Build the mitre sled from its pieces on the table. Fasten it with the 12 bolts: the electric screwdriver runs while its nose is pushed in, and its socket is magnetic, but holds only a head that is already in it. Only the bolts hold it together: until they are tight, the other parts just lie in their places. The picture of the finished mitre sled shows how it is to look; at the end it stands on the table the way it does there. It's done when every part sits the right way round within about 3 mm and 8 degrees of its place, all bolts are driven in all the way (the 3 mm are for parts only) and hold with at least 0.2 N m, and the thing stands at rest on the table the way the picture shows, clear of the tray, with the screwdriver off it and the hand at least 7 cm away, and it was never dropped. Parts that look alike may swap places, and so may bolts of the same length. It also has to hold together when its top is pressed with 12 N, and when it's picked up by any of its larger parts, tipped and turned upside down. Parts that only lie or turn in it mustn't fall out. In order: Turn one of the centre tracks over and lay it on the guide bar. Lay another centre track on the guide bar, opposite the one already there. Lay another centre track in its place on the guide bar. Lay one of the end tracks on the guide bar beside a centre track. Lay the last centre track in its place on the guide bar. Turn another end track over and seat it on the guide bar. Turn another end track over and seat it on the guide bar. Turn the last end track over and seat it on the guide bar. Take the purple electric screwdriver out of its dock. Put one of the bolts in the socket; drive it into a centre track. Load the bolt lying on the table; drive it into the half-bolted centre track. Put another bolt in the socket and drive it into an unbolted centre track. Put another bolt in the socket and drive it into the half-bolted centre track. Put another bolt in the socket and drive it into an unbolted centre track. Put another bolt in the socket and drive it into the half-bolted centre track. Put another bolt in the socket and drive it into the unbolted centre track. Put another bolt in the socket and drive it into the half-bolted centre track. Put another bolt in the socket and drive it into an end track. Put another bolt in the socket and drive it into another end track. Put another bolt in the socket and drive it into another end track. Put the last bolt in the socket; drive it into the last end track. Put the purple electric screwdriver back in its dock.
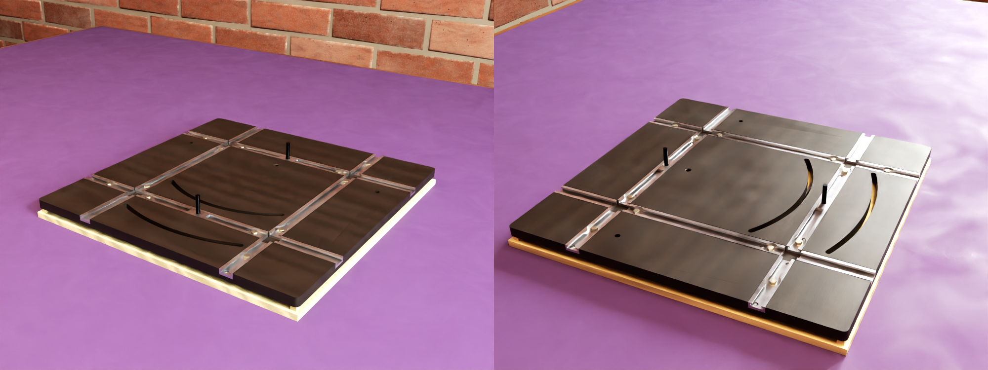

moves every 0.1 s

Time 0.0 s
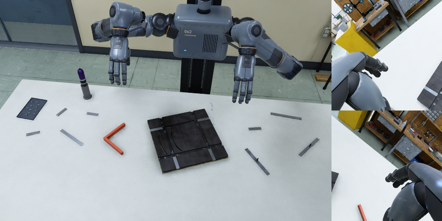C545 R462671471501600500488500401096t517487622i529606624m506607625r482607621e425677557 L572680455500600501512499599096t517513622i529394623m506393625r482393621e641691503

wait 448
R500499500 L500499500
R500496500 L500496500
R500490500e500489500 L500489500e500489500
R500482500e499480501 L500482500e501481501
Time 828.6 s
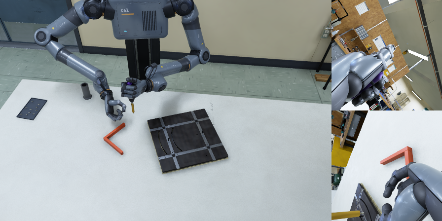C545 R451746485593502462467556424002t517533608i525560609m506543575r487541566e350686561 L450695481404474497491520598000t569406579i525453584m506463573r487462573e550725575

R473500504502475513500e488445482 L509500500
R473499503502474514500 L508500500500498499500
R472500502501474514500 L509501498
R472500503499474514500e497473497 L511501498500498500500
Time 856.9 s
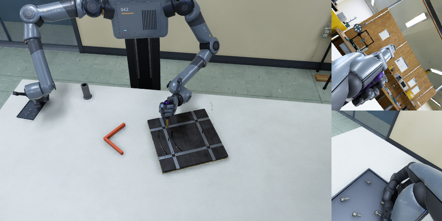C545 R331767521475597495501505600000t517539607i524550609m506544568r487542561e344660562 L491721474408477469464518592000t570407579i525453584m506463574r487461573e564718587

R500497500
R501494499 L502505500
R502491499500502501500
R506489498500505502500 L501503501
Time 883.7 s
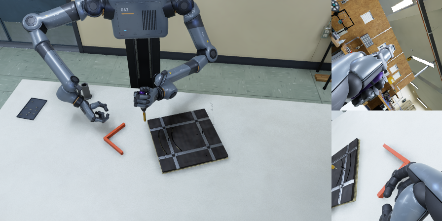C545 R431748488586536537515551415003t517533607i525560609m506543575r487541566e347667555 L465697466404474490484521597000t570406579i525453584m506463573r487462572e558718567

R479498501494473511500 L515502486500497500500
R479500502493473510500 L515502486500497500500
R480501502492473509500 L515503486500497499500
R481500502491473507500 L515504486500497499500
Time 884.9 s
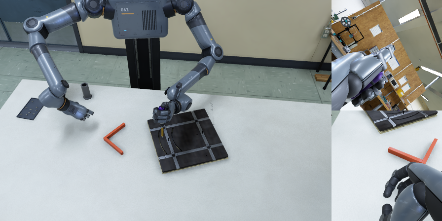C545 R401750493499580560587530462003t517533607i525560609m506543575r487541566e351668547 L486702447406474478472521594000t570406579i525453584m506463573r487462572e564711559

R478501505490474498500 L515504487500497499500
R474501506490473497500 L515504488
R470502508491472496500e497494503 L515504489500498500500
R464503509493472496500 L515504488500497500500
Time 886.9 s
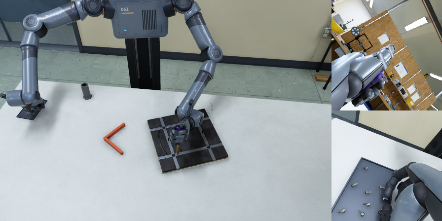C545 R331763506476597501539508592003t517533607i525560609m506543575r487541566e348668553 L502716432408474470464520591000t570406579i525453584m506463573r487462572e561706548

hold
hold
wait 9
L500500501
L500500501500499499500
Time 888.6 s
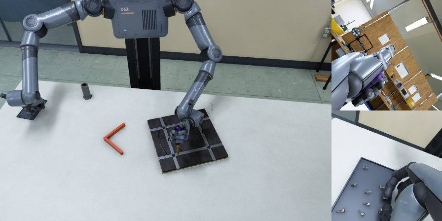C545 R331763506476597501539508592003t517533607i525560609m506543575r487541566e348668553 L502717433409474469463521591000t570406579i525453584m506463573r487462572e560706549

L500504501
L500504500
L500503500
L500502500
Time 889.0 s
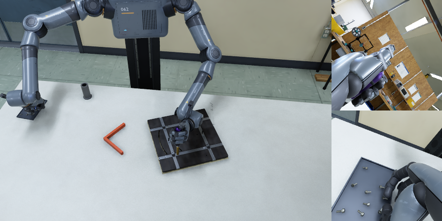C545 R331763506476597501539508592003t517533607i525560609m506543575r487541566e348668553 L502718433409474469463521591000t570406579i525453584m506463573r487462572e559707548

L500503500
L500499500
hold
L501499500
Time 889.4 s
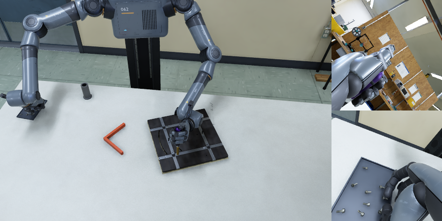C545 R331763506476597501539508592003t517533607i525560609m506543575r487541566e348668553 L502718432409474469463520591000t569406579i525453584m506463573r487462572e560707549

hold
hold
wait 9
L500500499
L501500499
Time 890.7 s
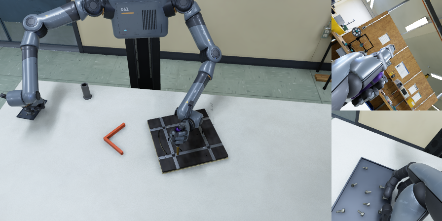C545 R331763506476597501539508592003t517533607i525560609m506543575r487541566e348668553 L502718432409474469463520591000t569406579i525453584m506463573r487462572e559707548

L502500501
L501500502
L500501502
L499500501
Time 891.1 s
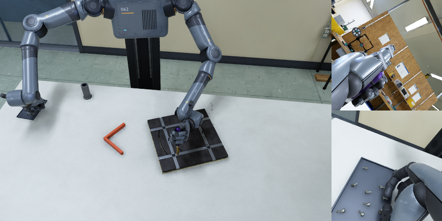C545 R331763506476597501539508592003t517533607i525560609m506543575r487541566e348668553 L502718433409474469463521591000t569406579i525453584m506463573r487462573e560707549

L498500500
L499500499
L501500499
hold
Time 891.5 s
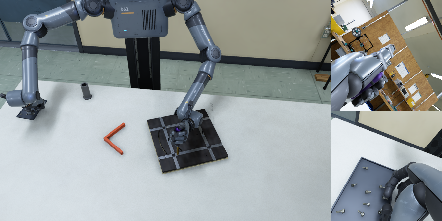C545 R331763506476597501539508592003t517533607i525560609m506543575r487541566e348668553 L502719433408474469463521591000t569406579i525453584m506464573r487462573e559707548

hold
L501499501
hold
hold
L500500500
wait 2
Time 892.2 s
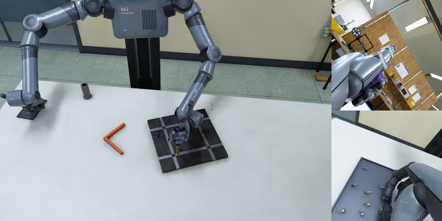C545 R331763506476597501539508592003t517533607i525560609m506543575r487541566e348668553 L502718433409474469463521591000t569406579i525453584m506464573r487462573e560707549

L500500500
hold
Le492509504
hold
L500502501
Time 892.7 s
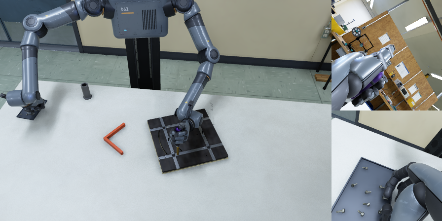C545 R331763506476597501539508592003t517533607i525560609m506543575r487541566e348668553 L502718433408474469463521591000t569406579i525453584m506464573r487462573e558709550

L501504501
L501505500
L501505500
L501505501
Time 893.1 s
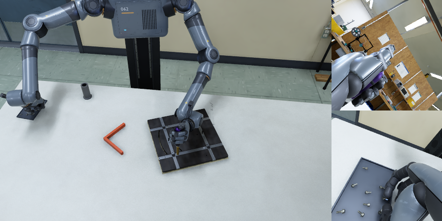C545 R331763506476597501539508592003t517533607i525560609m506543575r487541566e348668553 L502719433408475469464521591000t569406579i525453584m506463573r487462573e557709550

L501506501
hold
L502505500
L502506500
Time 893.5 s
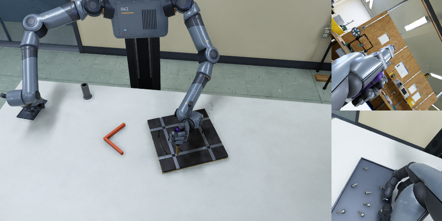C545 R330763506476597501539508592003t517533607i525560609m506543575r487541566e348668553 L502719433408475469464521591000t570406579i525453584m506463573r487462573e557709550

hold
L501506500
L502507500
L502507500502500500500
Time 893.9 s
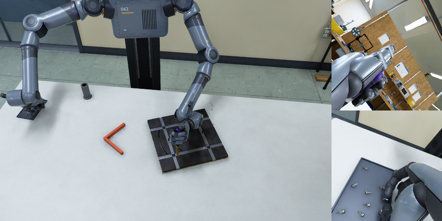C545 R330763506476597501539509592003t517533607i525560609m506543575r487541566e348668553 L502720433408475469464521591000t570406579i525453584m506463573r487462573e557709549

L501506500503500500500
L502506500503500500500
L502507500503500500500
L502507500503500500500
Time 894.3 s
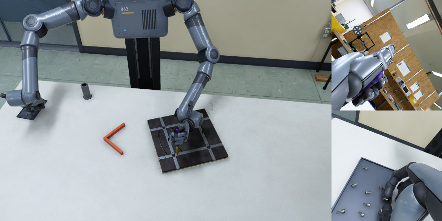C545 R330763506476597501539508592003t517533607i525560609m506543575r487541566e348668553 L501720433408476469464519591000t570406579i525453584m506463574r487462573e558709550

hold
hold
hold
hold
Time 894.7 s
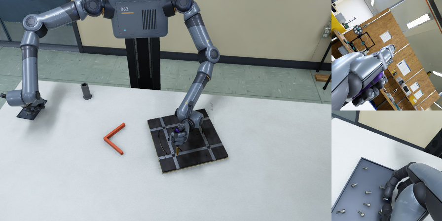C545 R330763506476597501539508592003t517533607i525560609m506543575r487541566e348668553 L501720433408477469464519591000t570406579i525453584m506463574r487462573e558709550

hold
Le494508506
L502507500
hold
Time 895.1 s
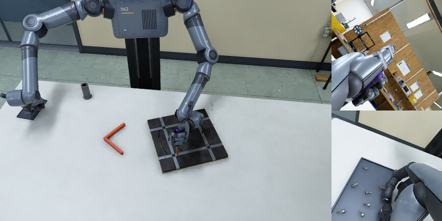C545 R330763506476597501539508592003t517533607i525560609m506543575r487541566e348668553 L501720433408477469464519591000t570406579i525453584m506463574r487462573e556710551

hold
L502507501
hold
hold
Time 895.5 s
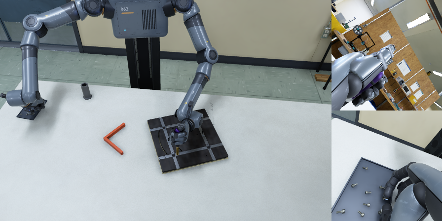C545 R330763506476597501539509592003t517533607i525560609m506543575r487541566e348668553 L501721433408477469464519591000t570406579i525453584m506463574r487462573e556710551

L503508500
hold
hold
hold
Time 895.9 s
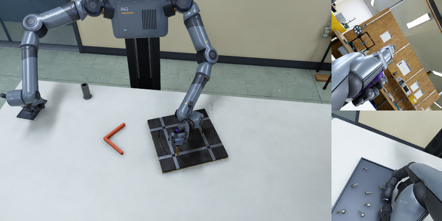C545 R330763506476597501539509592003t517533607i525560609m506543575r487541566e348668553 L501721433408477469464519591000t570406579i525453584m506463574r487462573e556710550

hold
hold
L502507501
hold
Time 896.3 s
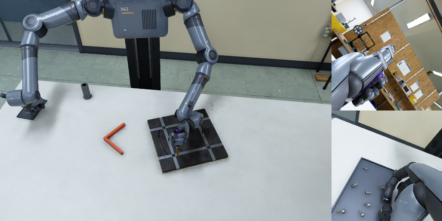C545 R330763506476597501539508592003t517533607i525560609m506543575r487541566e348668553 L501721433408477469464519591000t570406579i525453584m506463574r487462573e556710551

hold
L503508500
hold
Li500500498m500499499r500499499
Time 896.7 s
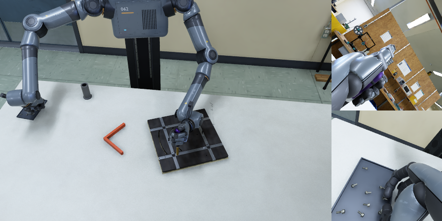C545 R330763506476597501539509592003t517533607i525560609m506543575r487541566e348668553 L502721433408477469464519591000t570407579i525453584m506463574r487461573e556710551

hold
Li500501497m500499495r500500496
Li500500498m500499499r500499499
L501507501
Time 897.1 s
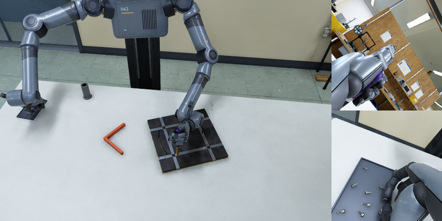C545 R331763506476597501539509592003t517533607i525560609m506543575r487541566e348668553 L502721433408477469464519591000t570407579i525452585m506463575r487461575e556710551

Li500502497m500499494r500500495
Li500500498m500499499r500499499
hold
Li500502497m500499496r500500497
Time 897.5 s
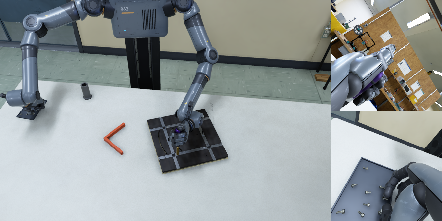C545 R331763506476597501539509592003t517533607i525560609m506543575r487541566e348668553 L502721433408478469464519591000t570407579i525452585m506462576r487460575e556710551

Lm500500493r500501494
Li500500497m500499499r500499499
Li500501497m500500494r500501495
hold
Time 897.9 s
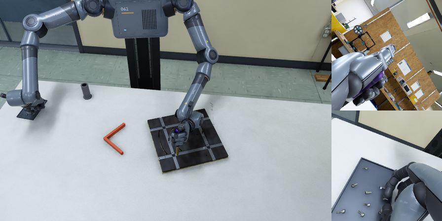C545 R330763506476597501539509592003t517533607i525560609m506543575r487541566e348668553 L502721433408478469465519591000t570407579i525452584m506463574r487461574e556710551

hold
Lm500499495
hold
hold
hold
hold
hold
hold
hold
hold
hold
hold
Lm500499496
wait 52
R501500500
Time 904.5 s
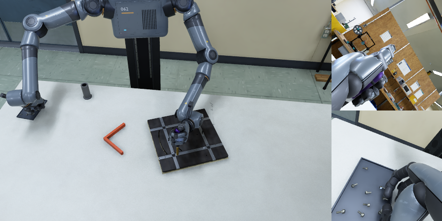C545 R331763506476597501539509592003t517533607i525560609m506543575r487541566e348668553 L501721433408477469465519591000t570407579i525453584m506463574r487462573e556710551

R501500501
R502501502500501500500
R503502502
R503502503500501500500
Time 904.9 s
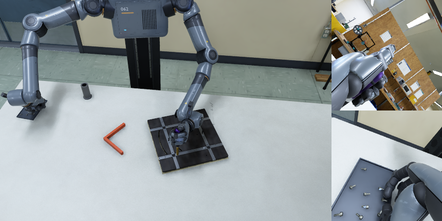C545 R331763507476597501540509591003t517533607i525560609m506543575r487541566e348667554 L501721433408477469465519591000t570407579i525453584m506463574r487462573e556710551

R503502504
R503502503500501500500
R502503502
R501504501501501500500
